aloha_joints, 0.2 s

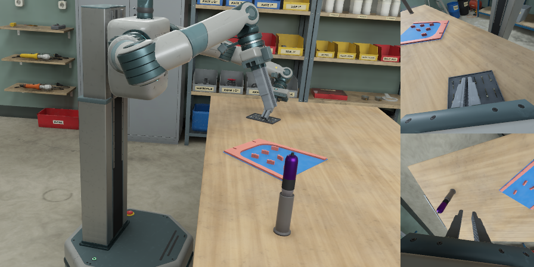R joints 100 67 -77 118 -100 99 -122, 585 -418 312, 40 -14 -90, 19 98 -6, 27. L joints 66 64 -82 67 -53 91 64, 526 460 20, -28 -65 -71, -92 39 0, 6. Torso joints 637. Base. Camera 641 -1649 632, -19 93 -33, 97 22 6
[1.145, 1.118, -1.431, 1.164, -0.922, 1.596, 1.113, 0.05, 1.751, 1.164, -1.337, 2.052, -1.737, 1.728, -2.127, 0.21, 0.637, 0.000, 0.000, 0.000]

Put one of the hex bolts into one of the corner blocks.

[1.173, 1.133, -1.446, 1.195, -0.914, 1.595, 1.134, 0.00, 1.750, 1.166, -1.337, 2.054, -1.738, 1.727, -2.126, 0.21, 0.638, 0.000, 0.000, 0.001]
